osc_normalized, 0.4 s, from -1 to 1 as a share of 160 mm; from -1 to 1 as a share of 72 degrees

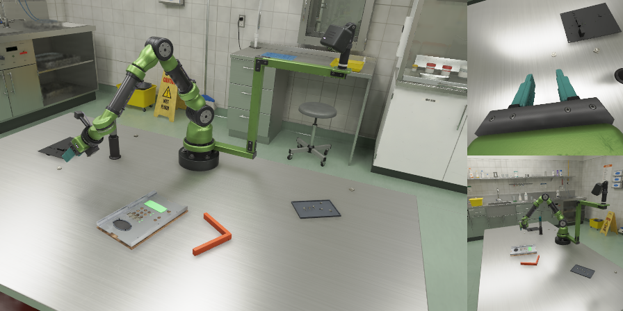R 355 -320 106, -1 -73 -68, -100 2 0, 44. Camera 1200 601 703, -84 -31 -44, -38 92 7

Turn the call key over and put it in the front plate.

[-0.152, -0.480, -0.143, -0.142, 0.004, 0.038, 0.07]
